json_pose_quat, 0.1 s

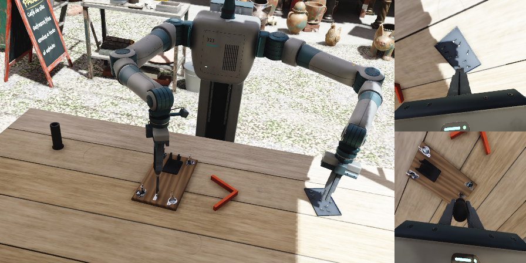R 754 -119 162, 0 0 -100, 91 41 0, 33. L 644 497 59, 17 -13 -98, 19 98 -10, 2. Base. Camera 1760 149 982, -83 -12 -54, -19 98 8
{"right": {"position": [0.754, -0.119, 0.162], "rotation": [0.001, 0.544, 0.839, -0.002], "gripper": 0.033}, "left": {"position": [0.644, 0.497, 0.059], "rotation": [0.092, 0.090, 0.990, -0.058], "gripper": 0.002}, "base": [0.000, 0.000, 0.000]}

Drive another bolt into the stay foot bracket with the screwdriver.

{"right": {"position": [0.754, -0.119, 0.158], "rotation": [-0.002, 0.544, 0.839, 0.000], "gripper": 0.023}, "left": {"position": [0.639, 0.434, 0.071], "rotation": [0.053, 0.003, 0.992, -0.113], "gripper": 0.000}}
